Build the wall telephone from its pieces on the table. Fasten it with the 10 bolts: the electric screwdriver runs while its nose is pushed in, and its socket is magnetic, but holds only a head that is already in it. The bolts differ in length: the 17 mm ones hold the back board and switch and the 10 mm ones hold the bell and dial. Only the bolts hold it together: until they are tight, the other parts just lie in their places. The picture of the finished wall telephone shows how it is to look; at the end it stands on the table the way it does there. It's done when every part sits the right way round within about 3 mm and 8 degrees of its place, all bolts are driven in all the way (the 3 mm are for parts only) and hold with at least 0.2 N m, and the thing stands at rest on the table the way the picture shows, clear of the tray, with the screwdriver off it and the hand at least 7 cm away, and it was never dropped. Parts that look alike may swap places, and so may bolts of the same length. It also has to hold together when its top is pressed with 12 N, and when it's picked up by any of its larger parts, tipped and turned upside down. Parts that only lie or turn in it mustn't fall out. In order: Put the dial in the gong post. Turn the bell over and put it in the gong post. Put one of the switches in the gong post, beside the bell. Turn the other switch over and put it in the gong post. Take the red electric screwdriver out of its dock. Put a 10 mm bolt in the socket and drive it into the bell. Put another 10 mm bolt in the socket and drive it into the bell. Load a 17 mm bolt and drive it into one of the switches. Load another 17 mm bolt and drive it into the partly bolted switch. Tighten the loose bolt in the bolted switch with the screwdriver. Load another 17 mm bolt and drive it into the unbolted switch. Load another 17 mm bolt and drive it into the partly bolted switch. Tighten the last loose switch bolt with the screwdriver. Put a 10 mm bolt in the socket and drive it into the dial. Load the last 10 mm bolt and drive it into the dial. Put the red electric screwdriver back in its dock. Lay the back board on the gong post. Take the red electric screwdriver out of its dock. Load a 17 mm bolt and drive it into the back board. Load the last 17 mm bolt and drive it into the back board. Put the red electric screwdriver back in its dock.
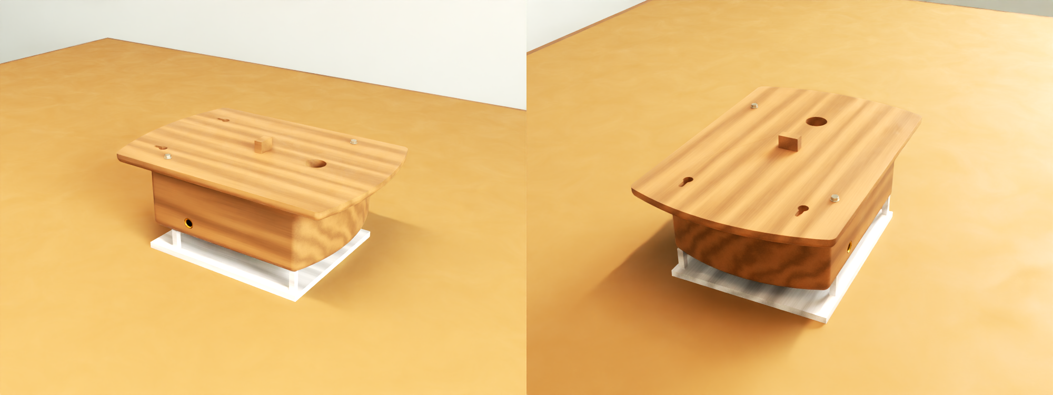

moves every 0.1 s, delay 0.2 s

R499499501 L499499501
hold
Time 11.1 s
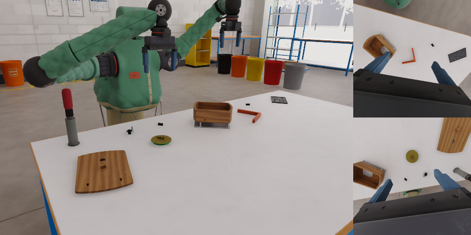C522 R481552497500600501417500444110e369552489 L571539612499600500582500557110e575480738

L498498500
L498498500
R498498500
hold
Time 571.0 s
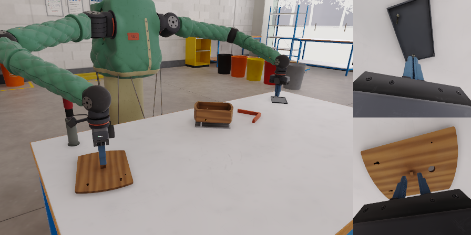C522 R436619440501600500469500595028e330529499 L662618650501600502573501432002e600527756

hold
hold
hold
hold
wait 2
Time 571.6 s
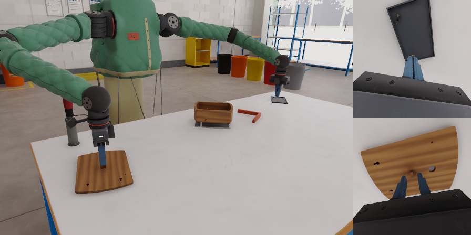C522 R436619439501600500470500595028e330529499 L662618650501600502573501432002e600528756

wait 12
R499501501
R498504501
R498508500
R499510500
R499509500
R499506500
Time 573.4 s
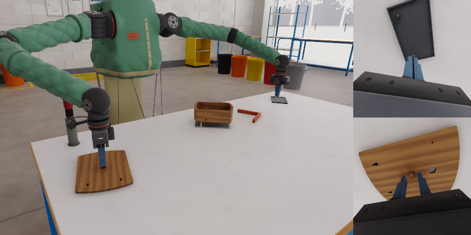C522 R436621439501600500470500595028e330530499 L662618650501600502573501432002e600528756

hold
R499500501
R499499501499500500472
hold
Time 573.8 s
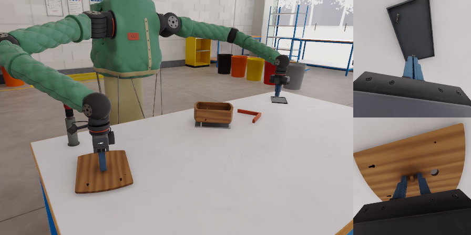C522 R436624439501600500470500595028e331532499 L662618650501600502573501432002e600528756

R499499500
hold
hold
hold
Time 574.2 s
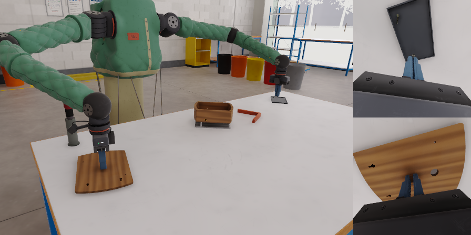C522 R436624439501600499470501595008e331532499 L662618650501600502573501432002e600528756

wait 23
R499497500
R499492501
R500484502500502500500
R504475505500505500500
R510472512500510500500
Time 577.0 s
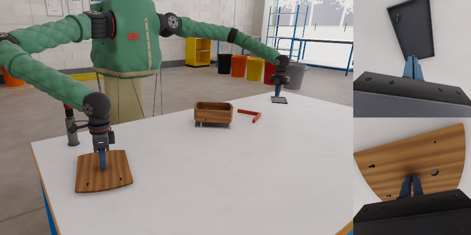C522 R436623440501600499470501595008e331531499 L662618650501600502573501432002e600528756

R517472520501517499500
R523474526501523500500
R529476531500527500500e517495492
R533479535500529500500
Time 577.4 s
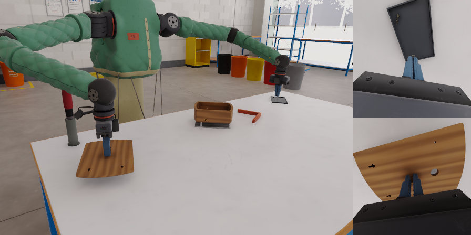C522 R441613445501600499486501599008e330528499 L662618651501600502573501432002e600527756

R532481535500528500500
R532481535500528500500
R532482535501526500500
R532483535501525500500e528500491
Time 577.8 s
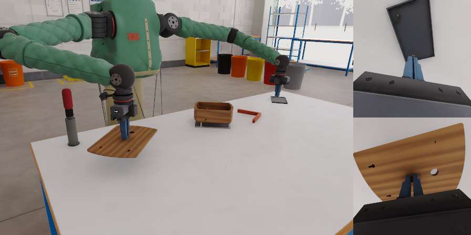C522 R455604459500600499528501596008e336527497 L662618650501600502573501432002e600528756

R532484534500524500500
R533484534500523499500
R533486536500522499500
R531487535500521500500e534501492
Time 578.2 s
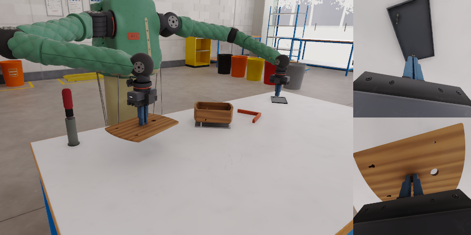C522 R470597474499600499563501578008e345526494 L662618650501600502573501432002e600527755

R533488536501520500500
R533488535501519500500
R533490534500517500500
R533491534500516499500e540503495
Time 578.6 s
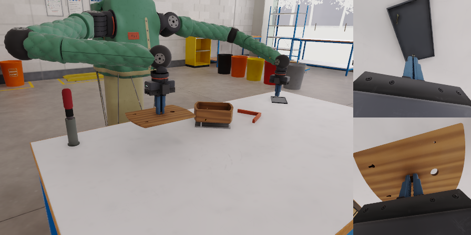C522 R485591490499600499585501553008e358527491 L662618650501600502573501432002e600527755

R532492534500516499500
R531493534500515500500
R532494535500514500500
R532496534500512499500
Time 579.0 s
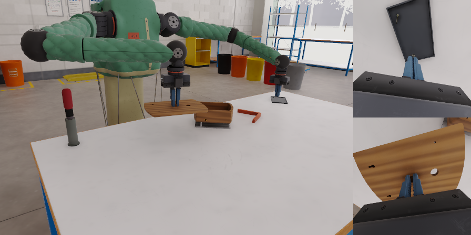C522 R500588504499600499596501529008e373528489 L662618650501600502573501432002e600527756

R531497534500511499500e544505501
R531498536501510500500
R532498536501509500500
R533499536500508499500
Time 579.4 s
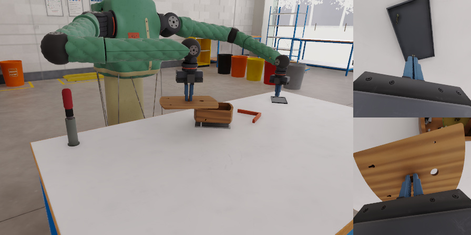C522 R514587520499600499600501509008e391530489 L662618650501600502573501432002e600527756

R533500535500507499500
R533500536500506500500
R532500535500505500500
R528503532500504499500
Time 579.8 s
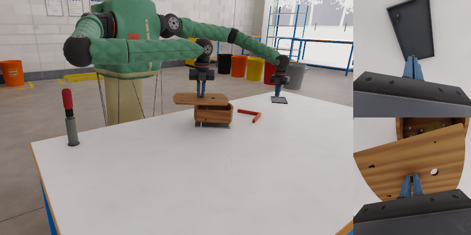C522 R529588535499600500600501496008e409533492 L662618650501600502573501432002e600528756

R525507529500503499500e538506514
R518511521500502500500
R511515513
R505517507
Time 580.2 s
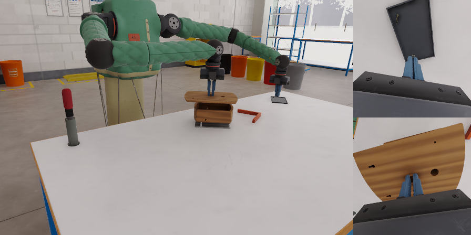C522 R542590550499600500599501490008e426535497 L662618650500600502573501432002e600527756

R501513502500500499500
R499509500
R498505500
hold
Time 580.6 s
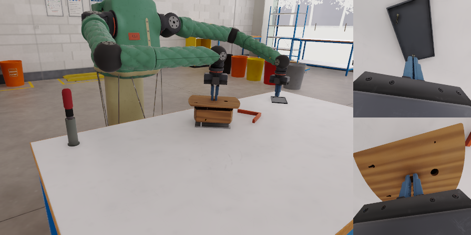C522 R546598553499600500599501489008e430539500 L662618650501600502573501432002e600527756

R499499501
hold
hold
hold
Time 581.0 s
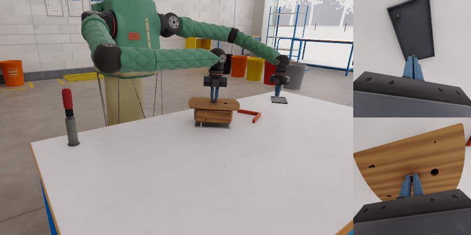C522 R546600553499600500599501489008e430540500 L662618651501600502573501432002e600527756

hold
hold
hold
R499498500500501500500
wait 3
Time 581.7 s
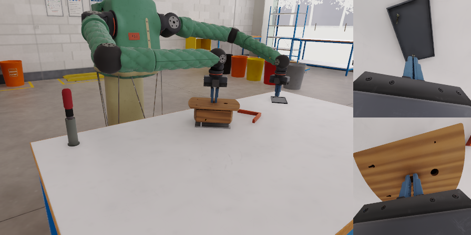C522 R546600553499600500599501488008e430540500 L662618650501600502573501432002e600527756

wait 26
R498498500
R497500500499499499500
R497501500
R498502500500499500500
R498502500
R498501500
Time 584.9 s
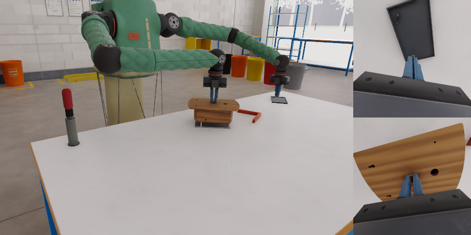C522 R545601553499600499599501489008e430540500 L662618650501600502573501432002e600527756

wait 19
R498500500
R498498500
R498497500
R498495500
R499494501
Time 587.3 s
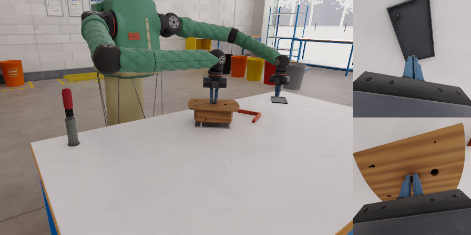C522 R545601553499600499599501490008e430541500 L662618650501600502573501432002e600527756

hold
hold
hold
hold
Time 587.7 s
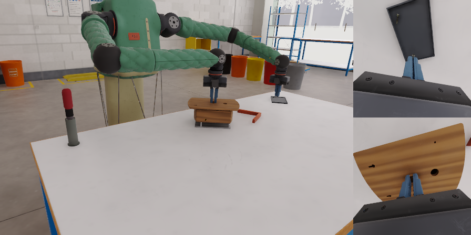C522 R545600553499600499599501489008e430540500 L662618650501600502573501432002e600527756

hold
R498498500500500499500
hold
hold
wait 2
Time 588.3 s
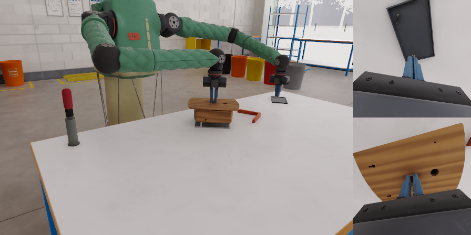C522 R545600553499600499599500489008e429540500 L662618650501600502573501432002e600527756

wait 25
R500499500
hold
R499501501
R499502501500499500500
R499501500
R498501500500500500500
